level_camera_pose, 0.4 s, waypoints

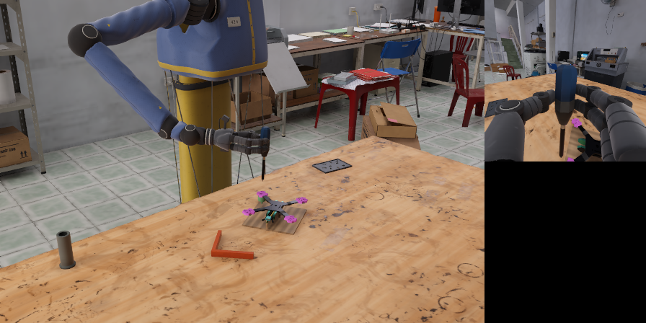R 75 649 1762, 99 7 -10, -10 1 -100, 28, tips 0 -26 176, 15 24 178, -15 24 178. Base. Camera 893, 0 38 93, 100 0 0
R519662690599507490490501400028t500500500i500500500m500500500 B500500500

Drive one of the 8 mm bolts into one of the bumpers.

R518668690598501481481500402013t500524490i500481493m500481493
